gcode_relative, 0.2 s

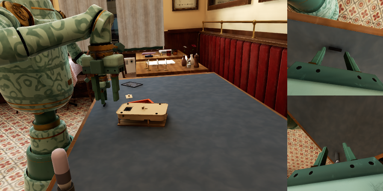R 378 -409 261, 0 0 -100, 94 -34 0, 49. L 263 225 34, 0 0 -100, 6 100 0, 60. Base. Camera 475 -1046 465, 2 95 -31, 100 -4 -6

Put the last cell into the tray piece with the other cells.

T2 G91 G1 X-1.8 Y-0.7 Z-10.5 A-0.2 B-0.2 C0.0 S59.7
